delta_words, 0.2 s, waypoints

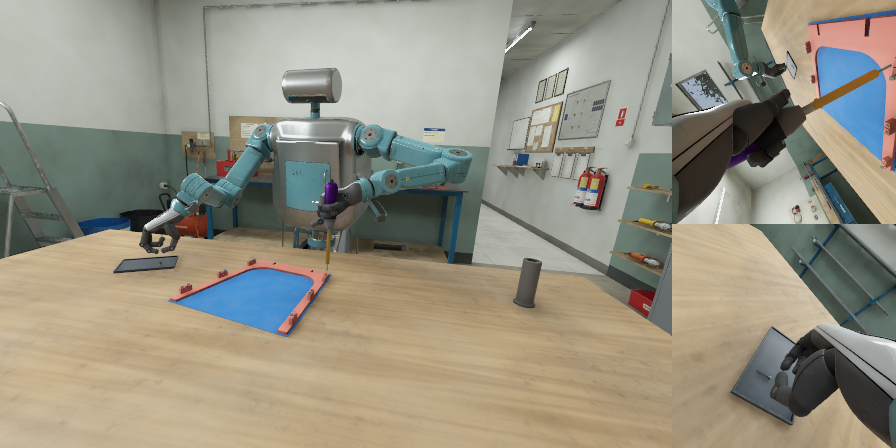R -502 322 849, 1 100 -8, -96 -1 -26, 0, tips 18 37 106, 19 58 108, 7 43 74. L -31 164 725, -39 35 -85, 91 0 -42, 0, tips 65 -96 79, 21 -30 76, 5 -27 63. Base. Camera 353, 1 24 97, 100 -4 0

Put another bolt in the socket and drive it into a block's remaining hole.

R right 0 tipaway 0t500500500i499500499m500500500 L right 2 down 2 near 1 tipaway 1 tipleft 1 open 1t500501501i500499492m500495495 B500499500
